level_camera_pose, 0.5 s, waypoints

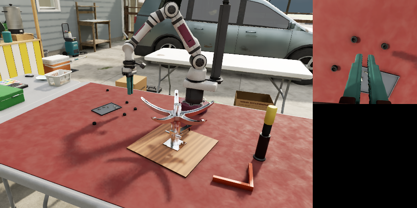R -132 443 1167, 2 100 -9, -45 -7 -89, 9. Camera 557, 1 40 92, 100 -3 0
R467611542502600491455493411009

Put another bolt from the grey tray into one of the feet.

R439629554486599505465500406010
